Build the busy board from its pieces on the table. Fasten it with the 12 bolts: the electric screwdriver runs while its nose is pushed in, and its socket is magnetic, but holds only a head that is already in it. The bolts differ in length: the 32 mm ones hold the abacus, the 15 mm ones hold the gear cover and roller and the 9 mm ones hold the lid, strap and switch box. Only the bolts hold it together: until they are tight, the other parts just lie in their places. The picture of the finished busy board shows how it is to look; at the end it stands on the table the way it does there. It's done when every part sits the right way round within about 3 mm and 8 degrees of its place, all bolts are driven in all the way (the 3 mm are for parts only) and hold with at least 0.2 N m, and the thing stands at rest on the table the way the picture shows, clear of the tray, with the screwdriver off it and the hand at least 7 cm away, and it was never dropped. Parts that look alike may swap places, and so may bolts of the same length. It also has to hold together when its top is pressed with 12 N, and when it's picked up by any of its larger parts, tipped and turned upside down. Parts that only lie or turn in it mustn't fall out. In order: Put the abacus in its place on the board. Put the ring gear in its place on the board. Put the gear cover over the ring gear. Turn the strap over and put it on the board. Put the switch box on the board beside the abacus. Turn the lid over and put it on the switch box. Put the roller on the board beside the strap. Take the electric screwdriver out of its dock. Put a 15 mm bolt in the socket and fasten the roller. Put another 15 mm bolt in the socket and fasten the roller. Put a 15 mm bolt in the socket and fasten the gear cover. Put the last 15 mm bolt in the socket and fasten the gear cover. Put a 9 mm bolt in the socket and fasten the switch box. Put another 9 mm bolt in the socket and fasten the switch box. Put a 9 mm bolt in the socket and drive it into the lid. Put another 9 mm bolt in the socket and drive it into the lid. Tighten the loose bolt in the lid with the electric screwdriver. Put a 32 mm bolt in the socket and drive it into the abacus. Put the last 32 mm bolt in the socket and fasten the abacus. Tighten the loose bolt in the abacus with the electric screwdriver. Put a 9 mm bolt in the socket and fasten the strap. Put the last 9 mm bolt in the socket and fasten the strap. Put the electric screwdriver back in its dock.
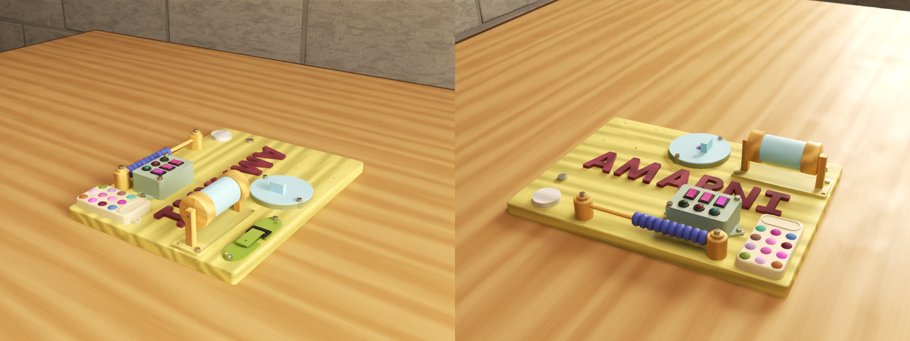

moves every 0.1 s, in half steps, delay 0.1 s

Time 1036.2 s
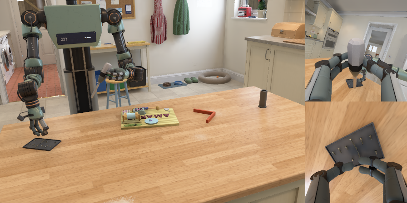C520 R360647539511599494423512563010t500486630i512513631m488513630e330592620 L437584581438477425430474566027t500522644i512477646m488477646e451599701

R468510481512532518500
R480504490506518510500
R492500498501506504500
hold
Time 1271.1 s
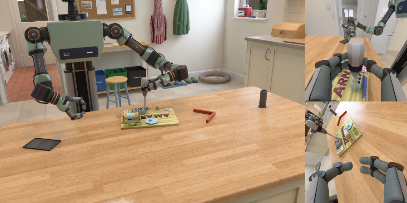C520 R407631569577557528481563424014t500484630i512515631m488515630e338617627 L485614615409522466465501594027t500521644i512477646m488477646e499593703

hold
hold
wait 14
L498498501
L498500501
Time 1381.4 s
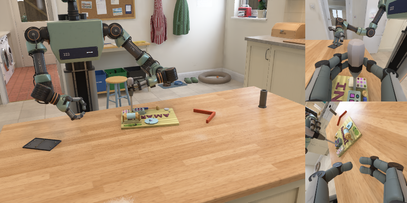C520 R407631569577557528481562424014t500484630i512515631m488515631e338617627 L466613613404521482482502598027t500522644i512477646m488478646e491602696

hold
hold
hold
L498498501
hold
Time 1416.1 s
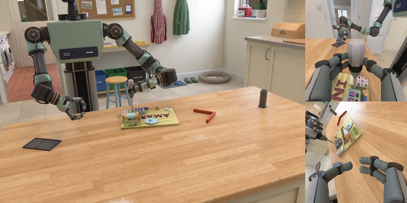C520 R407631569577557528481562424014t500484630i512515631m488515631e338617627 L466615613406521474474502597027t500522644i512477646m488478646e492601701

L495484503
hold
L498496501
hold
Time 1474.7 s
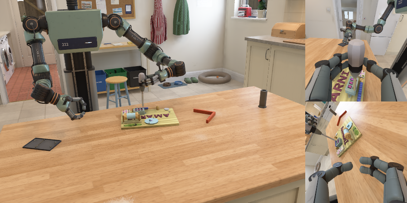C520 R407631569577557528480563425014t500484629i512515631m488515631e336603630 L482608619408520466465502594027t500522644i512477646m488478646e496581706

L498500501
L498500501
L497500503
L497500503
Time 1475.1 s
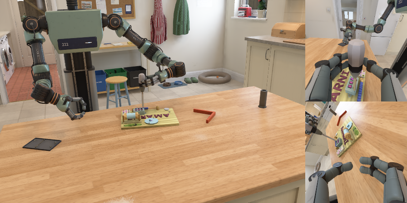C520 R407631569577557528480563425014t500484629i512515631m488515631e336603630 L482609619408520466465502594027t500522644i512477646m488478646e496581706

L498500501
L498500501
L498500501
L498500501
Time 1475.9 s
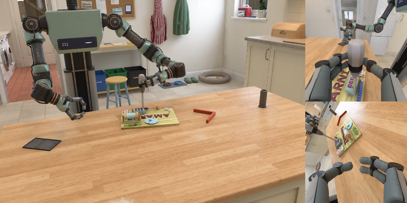C520 R407631570577557528480563425014t500484629i512515631m488515631e336603630 L482610619408521466465502594027t500522644i512477646m488478646e495582705

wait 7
L498494501
L497490503
L499488504
L500488506
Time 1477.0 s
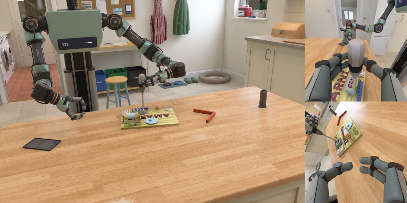C520 R407631569577557528480563425014t500484629i512515631m488515631e336603630 L482609619408520466465502594027t500522644i512477646m488478646e496582706

hold
L497494503
hold
hold
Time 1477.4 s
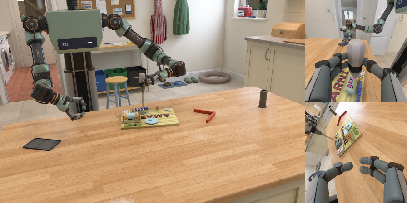C520 R407631570577557528480563425014t500484629i512515631m488515631e336603630 L482608620408520466465502594027t500522644i512477646m488478646e496581706

hold
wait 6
L498496501
hold
hold
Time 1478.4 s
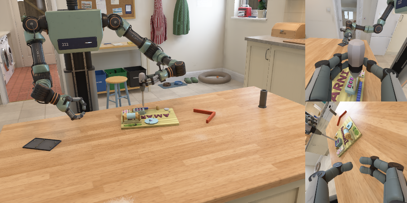C520 R407631569577557528480563425014t500484629i512515631m488515631e336603630 L482608620408520466465502594027t500522644i512477646m488478646e496581706

L498496501
hold
hold
hold
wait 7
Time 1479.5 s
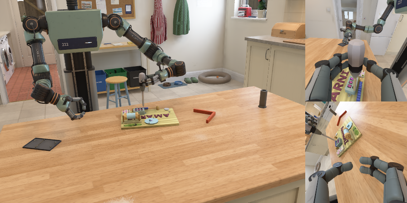C520 R407631569577557528480563425014t500484629i512515631m488515631e336603630 L482608620408520466465502594027t500522644i512477646m488478646e496581706

hold
hold
hold
hold
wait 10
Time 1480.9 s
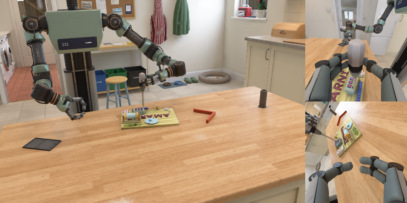C520 R407631569577557528480563425014t500484629i512515631m488515631e336603630 L482608620408520466465502594027t500522644i512477646m488478646e496581706

hold
hold
hold
hold
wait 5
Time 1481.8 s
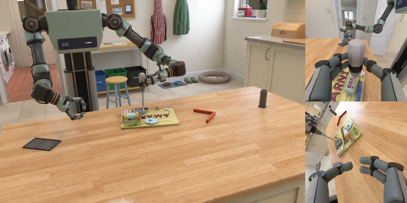C520 R407631569577557528480563425014t500484629i512515631m488515631e336603630 L482608620408520466465502594027t500522644i512477646m488478646e496581706

hold
hold
hold
hold
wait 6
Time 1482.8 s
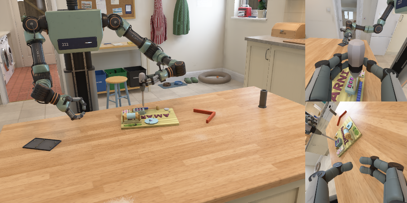C520 R407631569577557528480563425014t500484629i512515631m488515631e336603630 L482608620408520466465502594027t500522644i512477646m488478646e496581706

hold
hold
hold
hold
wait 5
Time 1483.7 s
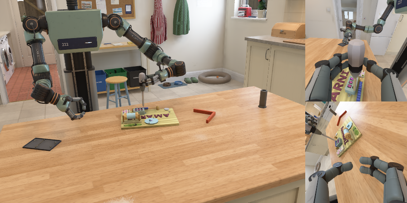C520 R407631569577557528480563425014t500484629i512515631m488515631e336603630 L482608620408520466465502594027t500522644i512477646m488478646e496581706

hold
hold
hold
hold
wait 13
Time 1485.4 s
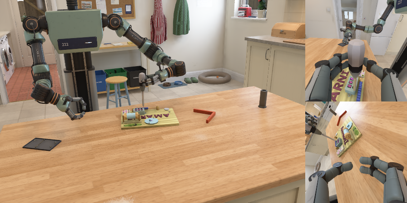C520 R407631569577557528480563425014t500484629i512515631m488515631e336603630 L482608620408520466465502594027t500522644i512477646m488478646e496581706

hold
hold
hold
hold
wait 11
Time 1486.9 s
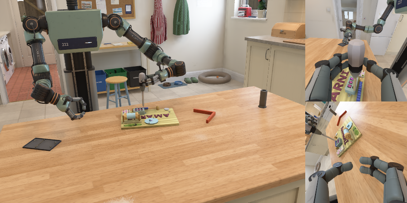C520 R407631569577557528480563425014t500484629i512515631m488515631e336603630 L482608620408520466465502594027t500522644i512477646m488478646e496581706

hold
hold
hold
hold
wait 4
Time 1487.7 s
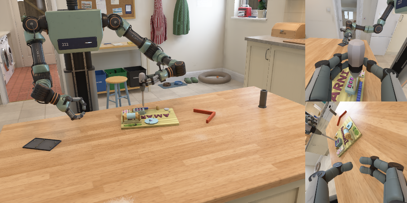C520 R407631569577557528480563425014t500484629i512515631m488515631e336603630 L482608620408520466465502594027t500522644i512477646m488478646e496581706

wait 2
L498498501
hold
L498500501
hold
L498500501
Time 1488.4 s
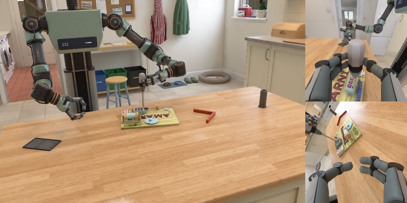C520 R407631569577557528480563425014t500484629i512515631m488515631e336603630 L482609620408520466465502594027t500522644i512477646m488478646e496581706

L498500501
L498500501
L498500501
L498500501
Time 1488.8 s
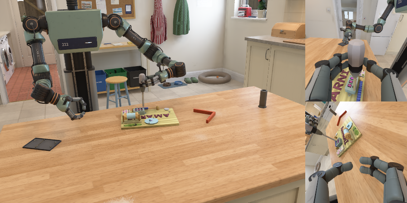C520 R407631569577557528480563425014t500484629i512515631m488515631e336603630 L482609620408520466465502594027t500522644i512477646m488478646e496581706

L498500501
L497500503
hold
hold
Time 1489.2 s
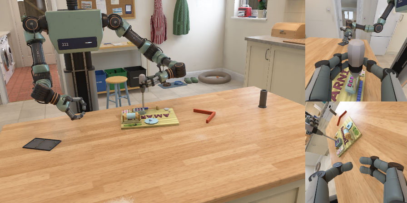C520 R407631569577557528480563425014t500484629i512515631m488515631e336603630 L482610620408520466465502594027t500522644i512477646m488478646e495582705

L496496501
hold
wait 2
L498498501
L498500501
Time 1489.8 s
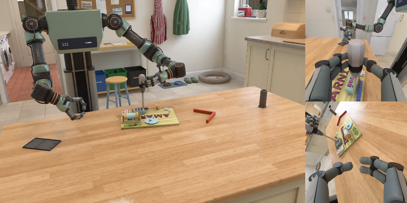C520 R407631569577557528480563425014t500484629i512515631m488515631e336603630 L482610620408520466465502594027t500522644i512477646m488478646e495582706

L498500501
L498500501
L498500501
L496500501
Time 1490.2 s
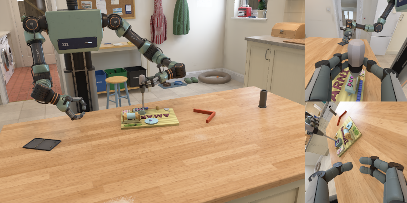C520 R407631569577557528480563425014t500484629i512515631m488515631e336603630 L482611620408521466465502594027t500522644i512477646m488478646e495582705

hold
L499496502
L499496502
hold
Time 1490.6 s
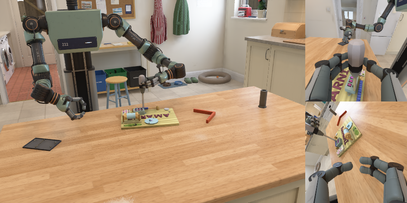C520 R407631570577557528480563425014t500484629i512515631m488515631e336603630 L482611620408521466465502594027t500522644i512477646m488478646e495582705

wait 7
L498498501
L498502501
L498506501
L498508501
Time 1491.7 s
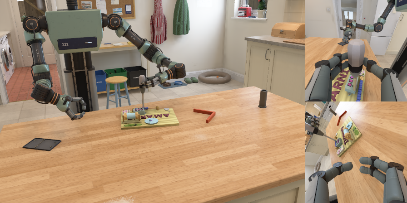C520 R407631570577557527480563425014t500484629i512515631m488515631e336603630 L482611620408520466465502594027t500522644i512477646m488478646e495582705

hold
hold
L499504502
hold
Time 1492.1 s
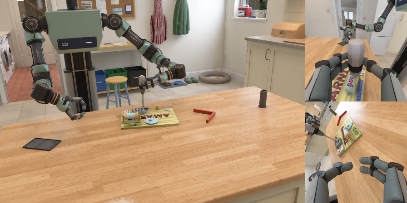C520 R407631570577557527480563425014t500484629i512515631m488515631e337603629 L482612620408520466465502594027t500522644i512477646m488478646e494583704

hold
hold
hold
hold
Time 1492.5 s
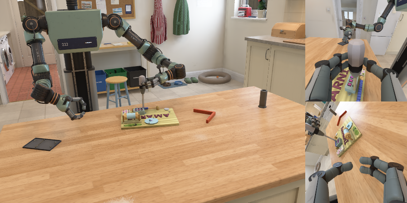C520 R407631570577557528480563425014t500484629i512515631m488515631e337603629 L482612620408520466465502594027t500522644i512477646m488478646e494583704

hold
hold
hold
hold
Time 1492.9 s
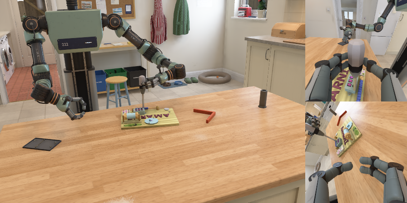C520 R407631570577557527480563425014t500484629i512515631m488515631e337603629 L482612620408520466465502594027t500522644i512477646m488478646e494583704

hold
hold
hold
hold
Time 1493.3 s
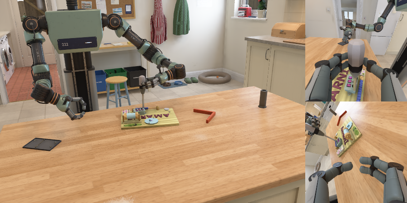C520 R407631570577557527480563425014t500484629i512515631m488515631e337603629 L482612620408520466465502594027t500522644i512477646m488478646e494583704

hold
hold
hold
hold
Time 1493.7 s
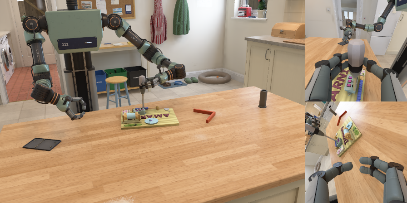C520 R407631570577557527480563425014t500484629i512515631m488515631e337603629 L482612620408520466465502594027t500522644i512477646m488478646e494583704

hold
L498502501
hold
hold
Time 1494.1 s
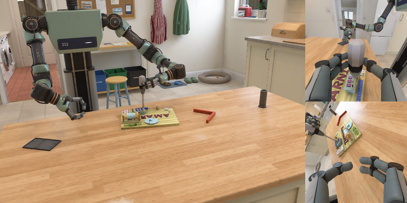C520 R407631570577557527480563425014t500484629i512515631m488515631e337603629 L482612620408520466465502594027t500522644i512477646m488478646e494583704

hold
hold
hold
hold
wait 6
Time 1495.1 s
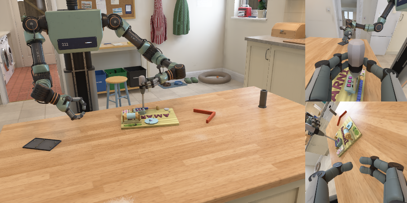C520 R407631570577557527480563425014t500484629i512515631m488515631e337603629 L482612620408520466465502594027t500522644i512477646m488478646e494583704

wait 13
L498502501500498500500
L498500501500494500500
L499498504501490498500
L498498506501490498500
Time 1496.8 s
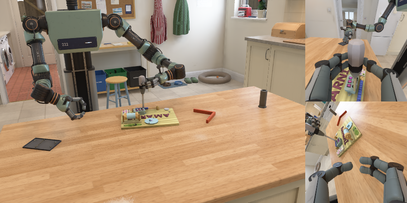C520 R407631569577557528480563425014t500484629i512515631m488515631e337603629 L482612619409520464463502593027t500522644i512477646m488478646e495583706

L497496503500492500500
hold
L498496501
hold
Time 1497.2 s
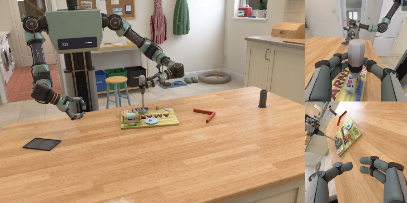C520 R407631570577557528480563425014t500484629i512515631m488515631e337603629 L482612620411520459458502591027t500522644i512477646m488478646e496580710

L498494501
L498492501
hold
L498492501
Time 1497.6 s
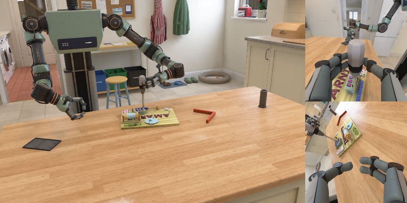C520 R407631569577557528480563425014t500484629i512515631m488515631e337603630 L482612620411520459458501591027t500522644i512477646m488478646e496580710

L498492501
hold
L498494501
L498492501
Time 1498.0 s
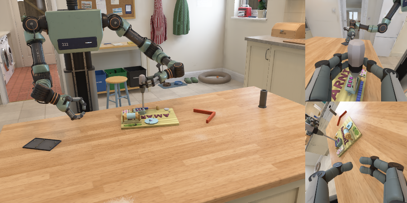C520 R407631570577557528480563425014t500484629i512515631m488515631e336603630 L482611620411520459458502591027t500522644i512477646m488478646e496580710

L497492503
hold
hold
hold
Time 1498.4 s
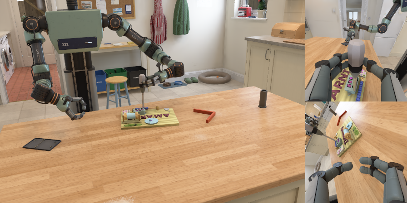C520 R407631569577557528480563425014t500484629i512515631m488515631e336603630 L482610620411520459458502591027t500522644i512477646m488478646e497579711

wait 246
R496498501500502500500 L498492501
R483502495502508507500 L496476499
R466508489504518516500 L494456498
R446514484506528524500 L489432495
